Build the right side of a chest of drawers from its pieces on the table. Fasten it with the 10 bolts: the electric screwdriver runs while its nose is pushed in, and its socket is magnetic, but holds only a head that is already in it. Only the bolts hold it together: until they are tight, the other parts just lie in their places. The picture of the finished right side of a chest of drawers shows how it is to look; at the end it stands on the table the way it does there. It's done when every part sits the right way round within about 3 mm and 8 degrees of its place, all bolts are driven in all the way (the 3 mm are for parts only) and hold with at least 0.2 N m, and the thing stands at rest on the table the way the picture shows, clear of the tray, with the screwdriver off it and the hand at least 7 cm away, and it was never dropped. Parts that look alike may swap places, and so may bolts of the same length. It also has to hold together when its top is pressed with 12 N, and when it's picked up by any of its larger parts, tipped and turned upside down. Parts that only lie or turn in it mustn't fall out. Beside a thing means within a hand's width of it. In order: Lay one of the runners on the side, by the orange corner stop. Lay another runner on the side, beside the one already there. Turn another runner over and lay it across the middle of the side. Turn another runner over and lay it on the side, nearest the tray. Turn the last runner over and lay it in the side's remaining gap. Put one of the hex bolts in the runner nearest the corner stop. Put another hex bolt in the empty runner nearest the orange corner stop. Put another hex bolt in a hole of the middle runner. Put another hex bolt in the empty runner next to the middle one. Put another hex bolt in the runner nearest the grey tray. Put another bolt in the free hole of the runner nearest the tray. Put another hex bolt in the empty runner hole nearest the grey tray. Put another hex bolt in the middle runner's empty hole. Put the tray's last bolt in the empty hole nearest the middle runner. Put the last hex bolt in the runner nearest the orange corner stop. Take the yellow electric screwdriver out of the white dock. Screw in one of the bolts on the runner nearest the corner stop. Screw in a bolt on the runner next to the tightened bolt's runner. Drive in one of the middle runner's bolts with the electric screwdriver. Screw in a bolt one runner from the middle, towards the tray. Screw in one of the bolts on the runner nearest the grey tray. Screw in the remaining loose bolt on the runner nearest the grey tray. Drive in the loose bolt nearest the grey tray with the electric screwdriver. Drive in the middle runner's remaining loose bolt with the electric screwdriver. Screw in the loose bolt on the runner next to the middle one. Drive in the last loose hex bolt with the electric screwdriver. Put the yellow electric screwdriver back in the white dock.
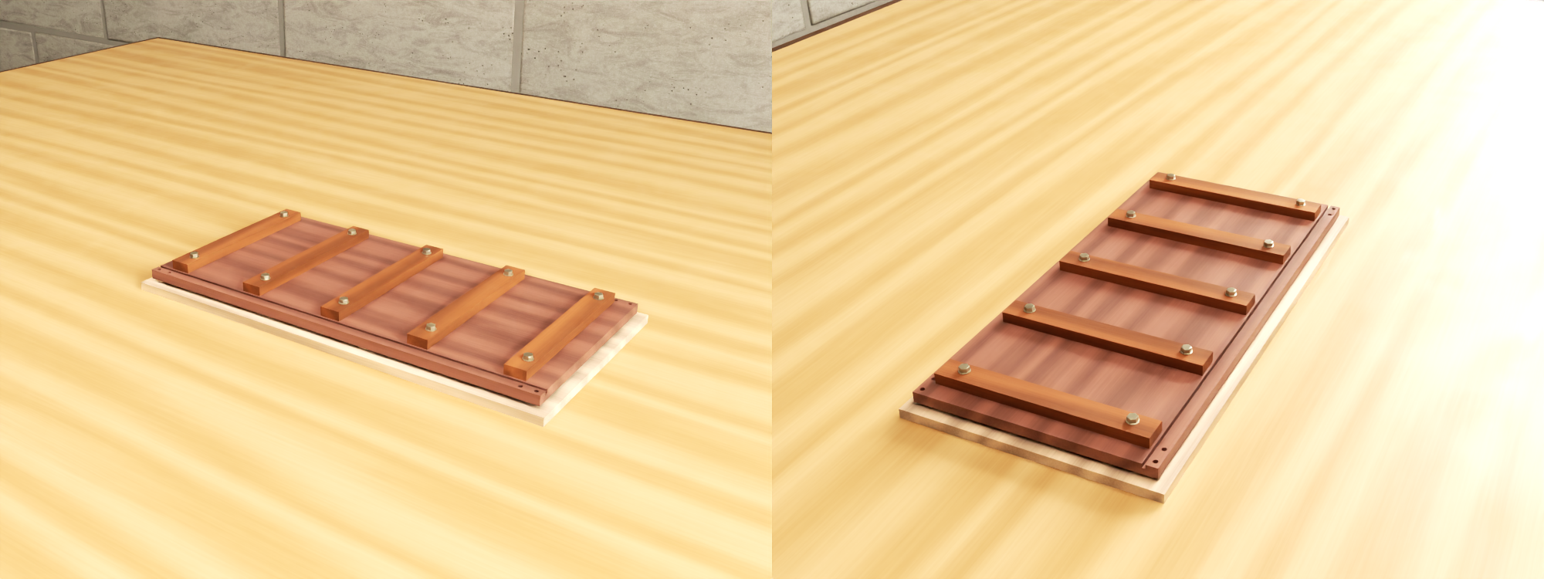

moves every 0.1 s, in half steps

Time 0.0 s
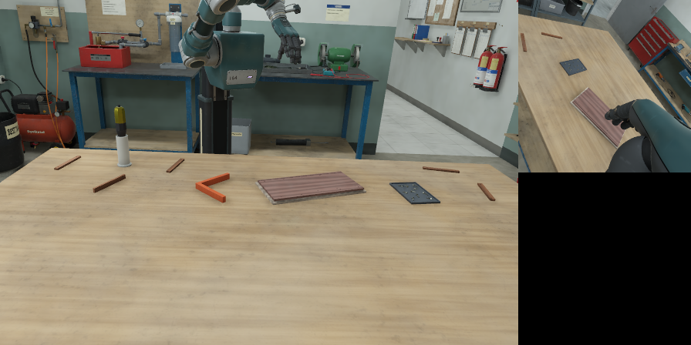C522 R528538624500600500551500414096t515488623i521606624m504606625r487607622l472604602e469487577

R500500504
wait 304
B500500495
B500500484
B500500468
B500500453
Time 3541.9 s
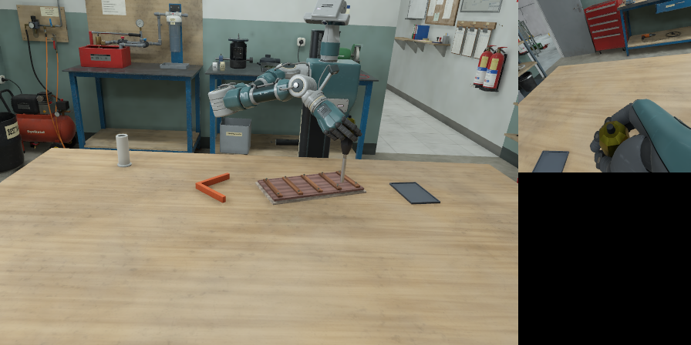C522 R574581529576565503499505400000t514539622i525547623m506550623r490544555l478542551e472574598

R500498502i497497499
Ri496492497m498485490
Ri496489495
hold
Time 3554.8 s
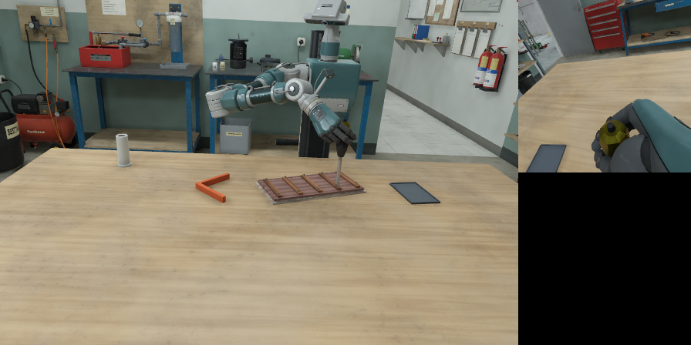C522 R571584533576565503499505400000t515540622i524548623m506550623r490544555l478542551e469575601

hold
hold
R502506502
hold
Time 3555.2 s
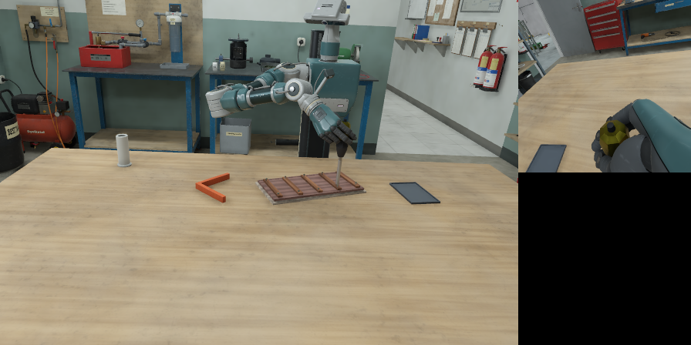C522 R571584533576565503499505400000t515540622i524548623m506550623r490544555l478542551e469575601

R502508502
hold
R502508502
R502508502
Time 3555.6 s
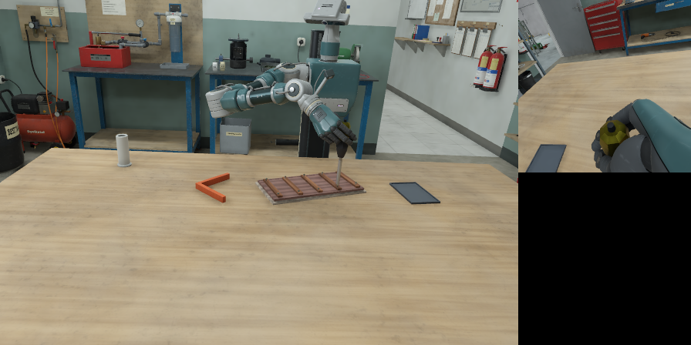C522 R571585532576565503500505400000t515540622i524548623m506550623r490544555l478542551e469576602

hold
hold
hold
hold
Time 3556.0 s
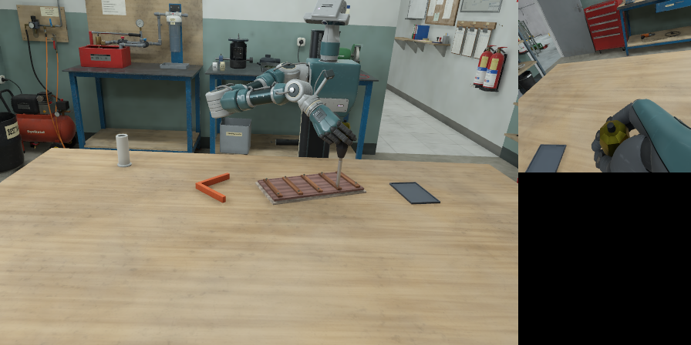C522 R571585532576565503500505400000t515540622i524548623m506550624r490544555l478542551e469576602

hold
hold
R502506502
hold
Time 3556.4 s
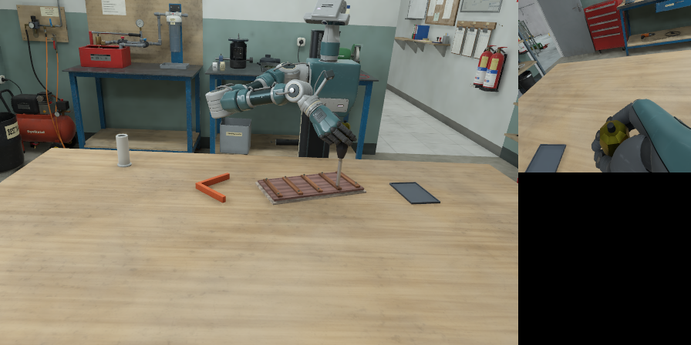C522 R571585532576565503500505400000t515540622i524548623m506550624r490544555l478542551e469576602

hold
hold
R502506502
hold
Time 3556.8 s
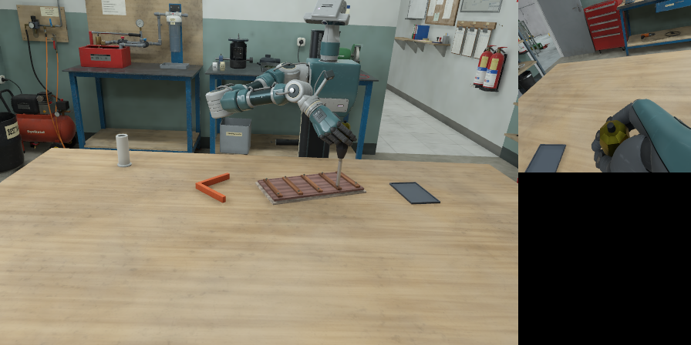C522 R571585532576565503500505400000t515540622i524548623m506550624r490544555l478542551e469576602

R502508502
hold
hold
R502506504
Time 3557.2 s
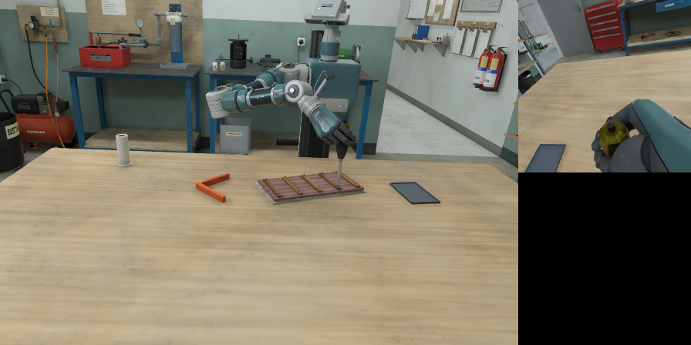C522 R571586532576565503500505400000t515540622i524548623m506550623r490544555l478542551e469576602

hold
R502508504
hold
R502508502
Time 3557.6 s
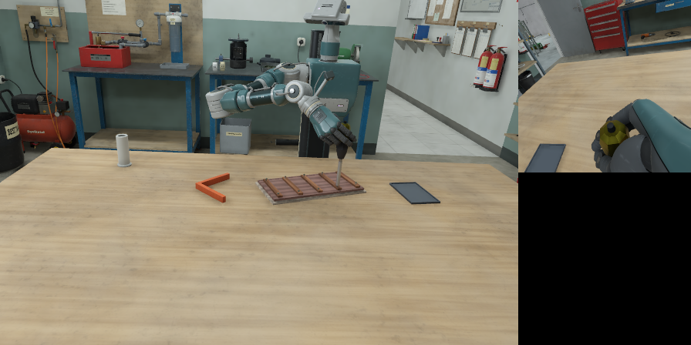C522 R571586532576565503500505400000t515540622i524548623m506550624r490544555l478542551e469576602

hold
hold
hold
hold
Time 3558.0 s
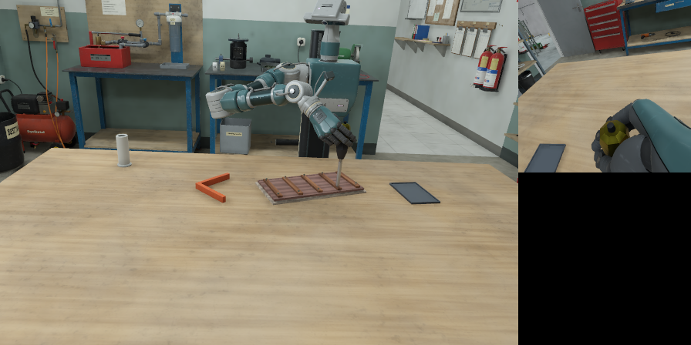C522 R571586532576565503500505400000t515540622i524548623m506550623r490544555l478542551e469576602

hold
hold
R502508502
hold
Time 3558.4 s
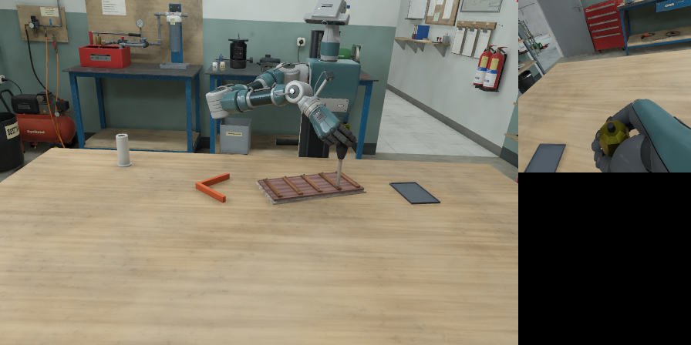C522 R571586532576565503500505400000t515540622i524548623m506550623r490544555l478542551e469576602

R500508502
hold
hold
R502508502t500529485
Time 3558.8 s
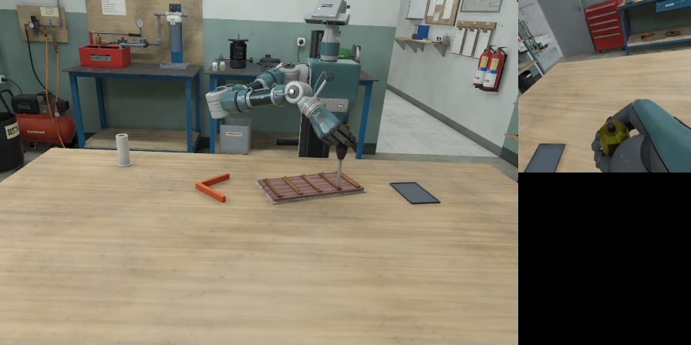C522 R571586532576565503500505400000t515540622i524548623m506550624r490544555l478542551e469576602

hold
hold
hold
R502508504
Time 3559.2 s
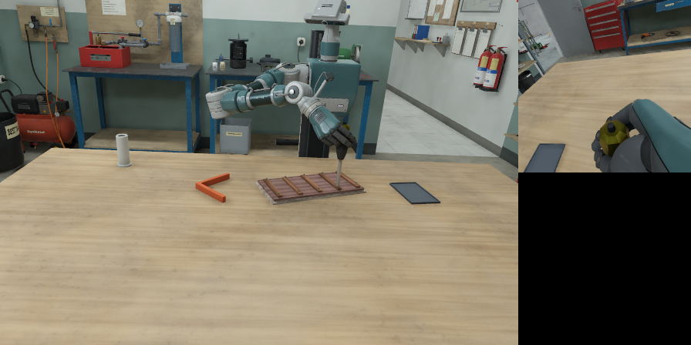C522 R571586532576565503500505400000t515540621i524548623m506550623r490544555l478542551e469576602

hold
hold
R502508502
hold
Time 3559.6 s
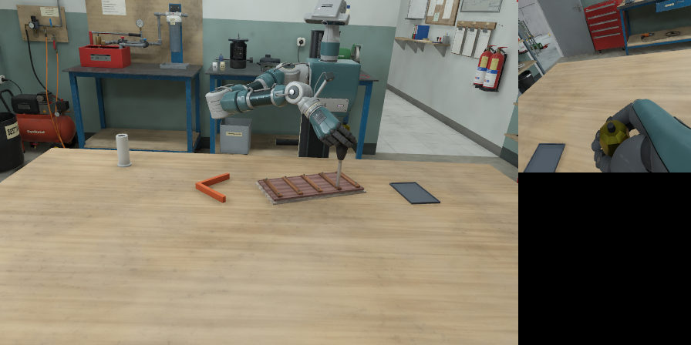C522 R571587532576565503500505400000t515540622i524548623m506550623r490544555l478542551e469577602

hold
R502508504
hold
hold
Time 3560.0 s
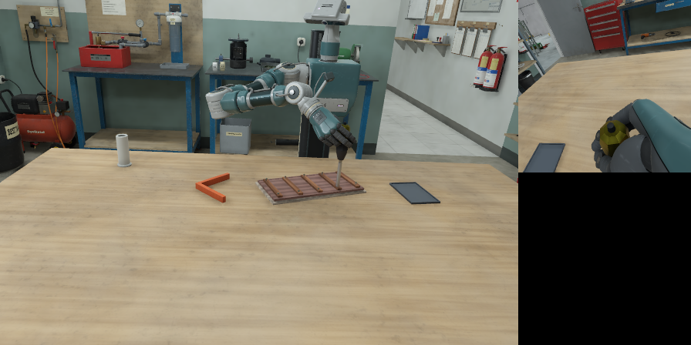C522 R571587532576565503500505400000t515540622i524548623m506550624r490544555l478542551e469577602

R502508502
hold
hold
hold
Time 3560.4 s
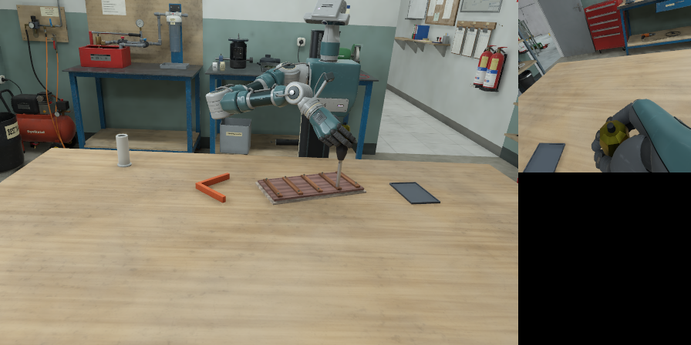C522 R571587532576565503500505400000t515540622i524548623m506550623r490544555l478542551e469577602

hold
hold
hold
hold
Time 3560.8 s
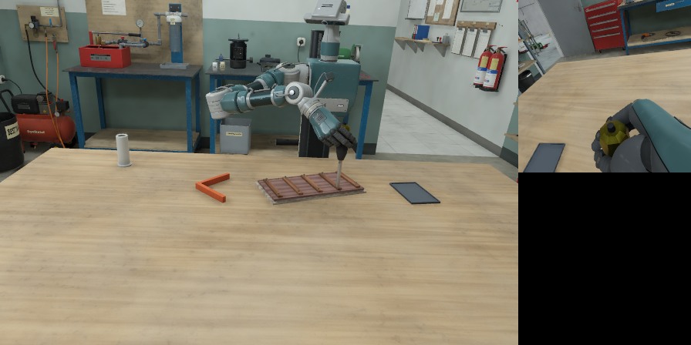C522 R571587532576565503500505400000t515540622i524548623m506550623r490544555l478542551e469577602

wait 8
R500508502
hold
hold
hold
R504502502
R508496501502500502500
R516496501501500510500
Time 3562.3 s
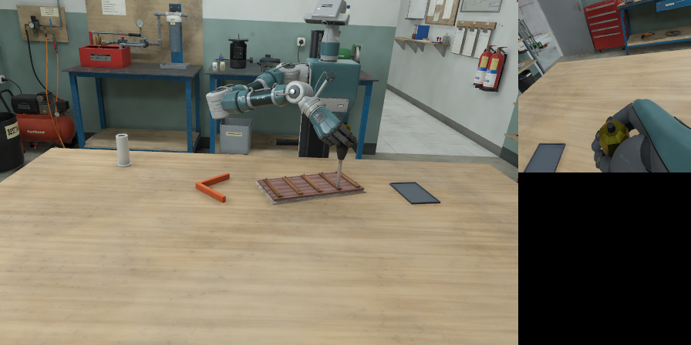C522 R572586532576565503500505400000t515540621i524548623m506550623r490544555l478542551e469576601

R528500502501502520500
R536504504500502526500
R538506503500500528500
R536508504500500528500
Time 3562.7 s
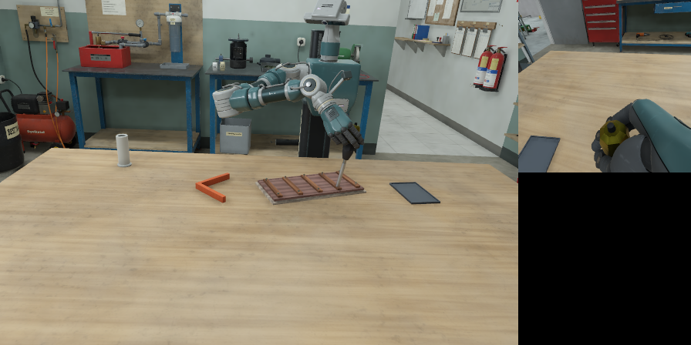C522 R578588532563577503499505400000t515540621i524548623m506550624r490544555l478542551e476573594

R538510501500500528500
R538512501500500528500e547474461
R538514501500500528500
R534510502500500526500
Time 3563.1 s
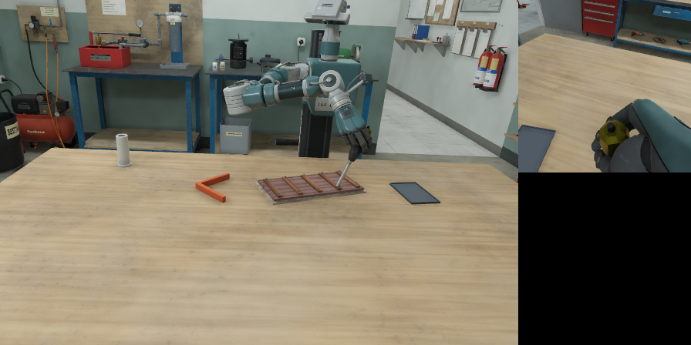C522 R585591532547588503498504400000t515540621i524548623m506550624r490544555l478542551e485568586

R530500502502500524500
R522478503501500510500
R513456507499500492500
R503450510498502474500
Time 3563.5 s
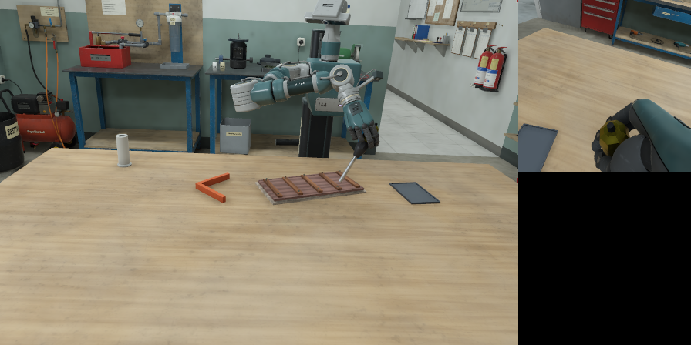C522 R588586533545589503498505400000t515540621i524548623m506550624r490544555l478542551e491565582

R501458510500500464500
R503472510499500460500e462532527
R503482508499500458500
R503492508498500464500
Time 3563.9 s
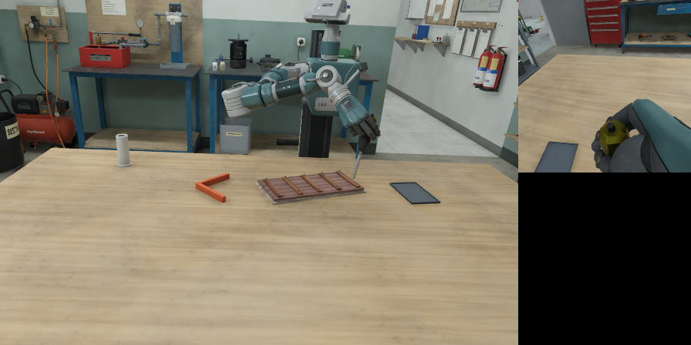C522 R589581534568573503499505400000t515540621i524548623m506550624r490544555l478542551e484570587

R501502508498500472500
R502502506499500482500
hold
hold
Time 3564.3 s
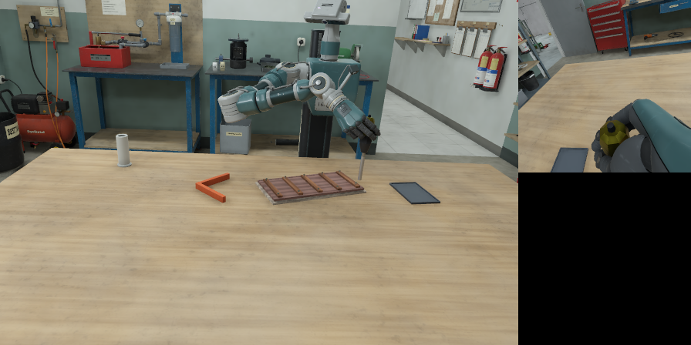C522 R589581535576565502499505400000t515540621i524548623m506550623r490544555l478542551e481576591

hold
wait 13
R499496510
R494490528
R487486549
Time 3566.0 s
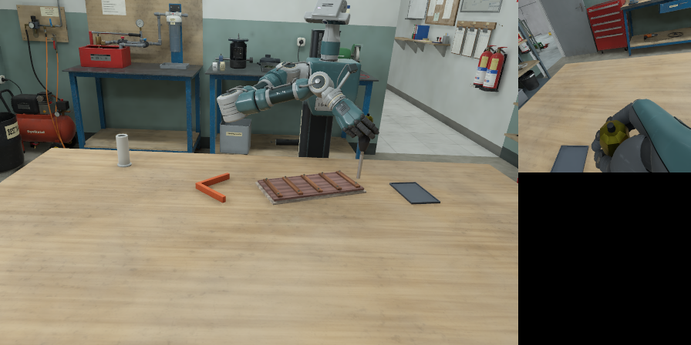C522 R589580537576565502499505400000t515540621i524548623m506550623r490544555l478542551e480576591

R484486565e466492524
R481494571500498500500
R477498574t500529486
R477502572
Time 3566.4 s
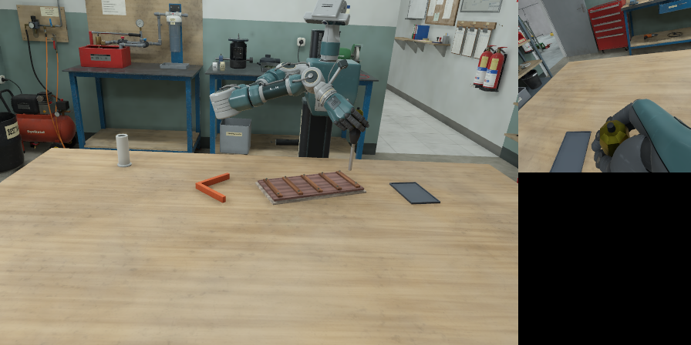C522 R584579552576565502500504400000t515540622i524548623m506550624r490544555l478542551e473575597

R480508561
R489510547
R496506524
hold
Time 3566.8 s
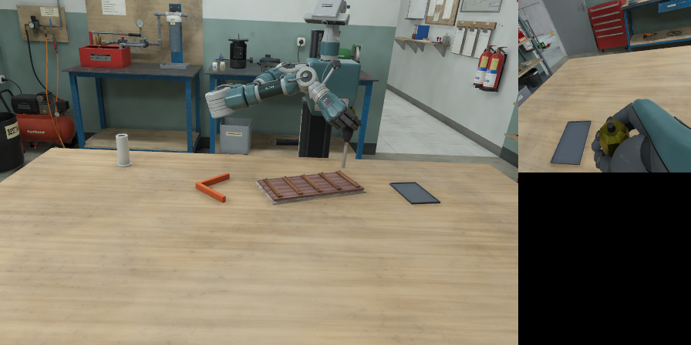C522 R581581559576565503500504400000t515540622i524548623m506550623r490544555l478542551e468576602

hold
hold
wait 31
R500500504
R498502506
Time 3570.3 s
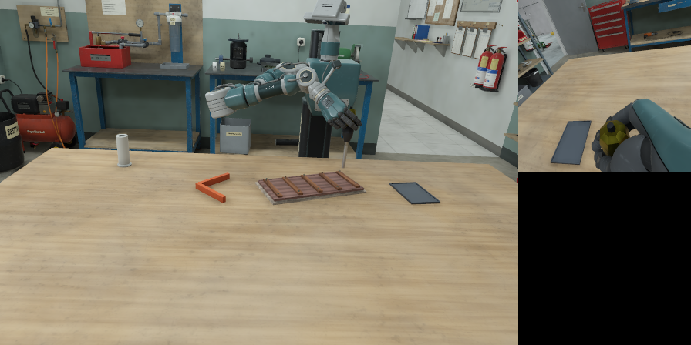C522 R581581559576565503500505400000t515540622i524548623m506550624r490544555l478542551e468576602

R497504510
R497506510
R497506510
R497506510
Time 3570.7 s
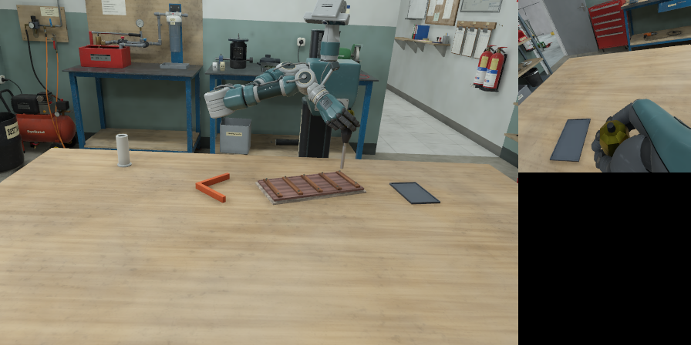C522 R580582561576565503500504400000t515540622i524548623m506550624r490544555l478542551e467576604

R497504510
R497504508
R498502506
hold
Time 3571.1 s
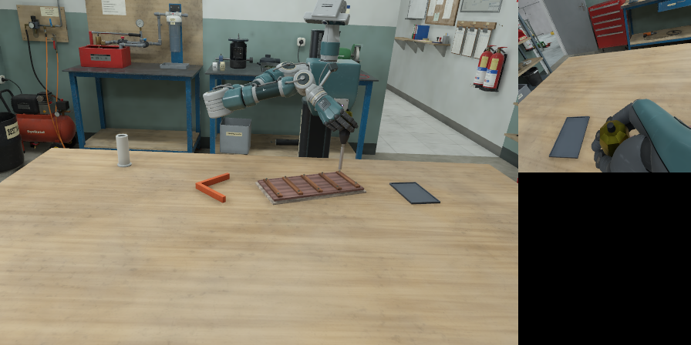C522 R579583562576565503500505400000t515540622i524548623m506550623r490544555l478542551e466577605

hold
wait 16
R500498502e494492504
hold
R500500500
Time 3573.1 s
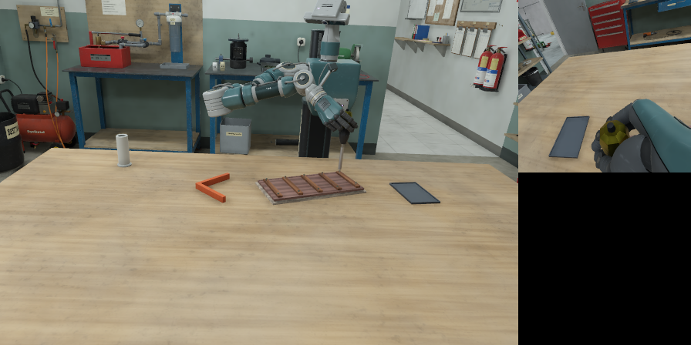C522 R579583562576565503500504400000t515540622i524548623m506550623r490544555l478542551e466576605

hold
R502502500
R502502502
R502502502
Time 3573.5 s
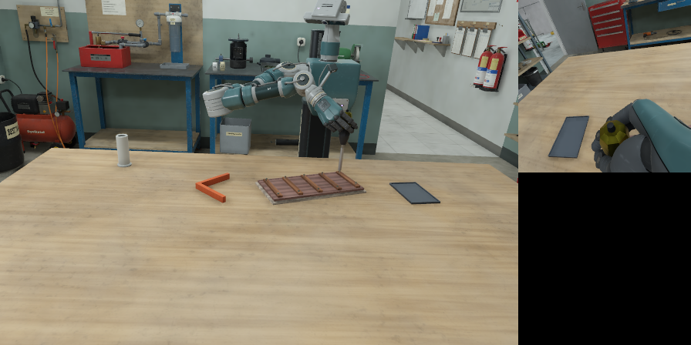C522 R579584562576565503500505400000t515540622i524548623m506550623r490544555l478542551e466576606

R500502502
hold
R500502504
Rm498484488
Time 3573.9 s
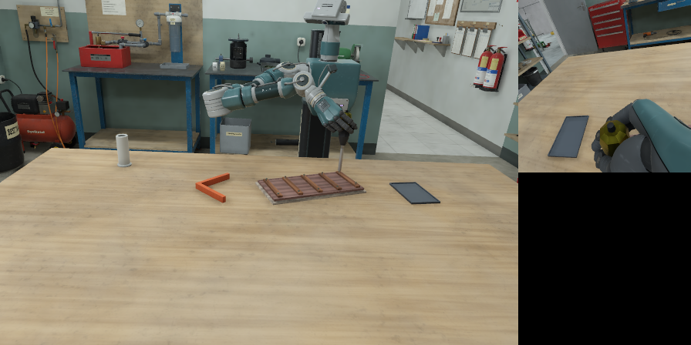C522 R579585562576565503500505400000t515540622i524548623m506550624r490544555l478542551e465577606

hold
R502500502
hold
hold
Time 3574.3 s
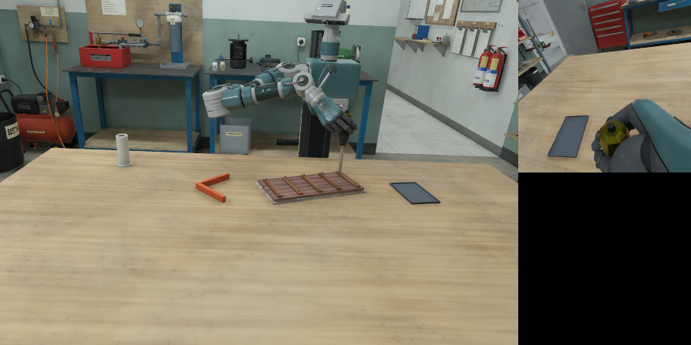C522 R579585562576565503500504400000t515540622i524548623m506550623r490544555l478542551e465577606

hold
hold
hold
hold
hold
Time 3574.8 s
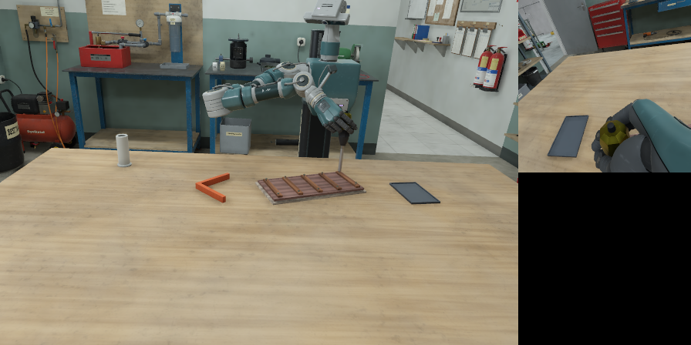C522 R579585562576565503500504400000t515540622i524548623m506550623r490544555l478542551e465577606

hold
hold
hold
hold
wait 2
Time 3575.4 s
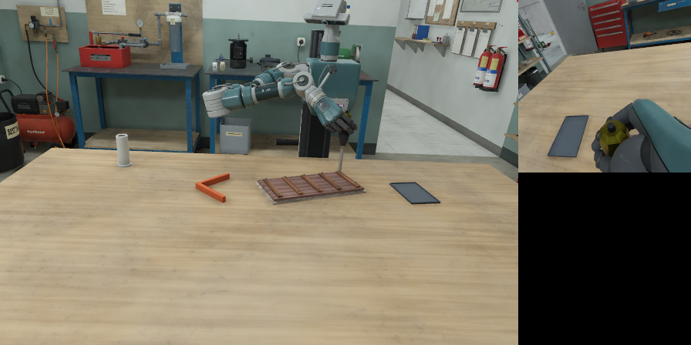C522 R579585562576565503500504400000t515540622i524548623m506550623r490544555l478542551e465577606

hold
hold
hold
hold
R502502502
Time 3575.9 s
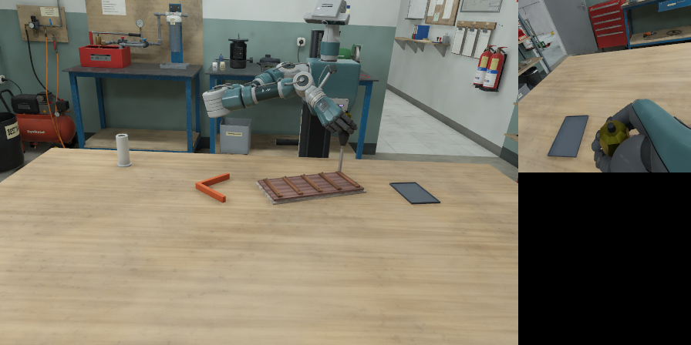C522 R579585562576565503500504400000t515540622i524548623m506550623r490544555l478542551e465577606

hold
R502504502
hold
R502504502
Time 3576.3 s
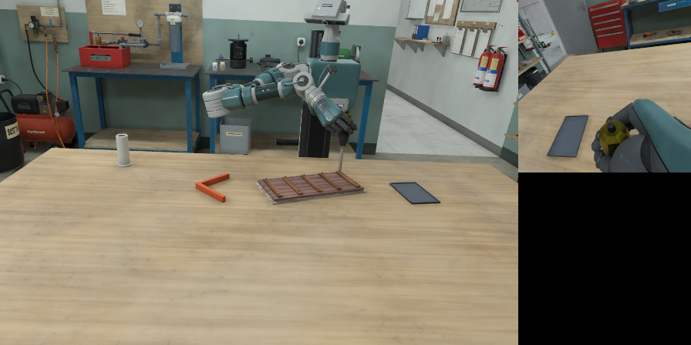C522 R579585562576565503500504400000t515540622i524548623m506550623r490544555l478542551e465577606

R502504502
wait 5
R502504502
hold
hold
R502506502
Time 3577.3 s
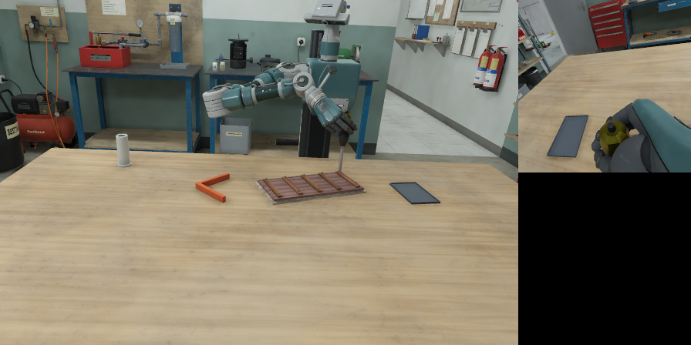C522 R579585562576565503500504400000t515540622i524548623m506550623r490544555l478542551e465577606

hold
hold
hold
hold
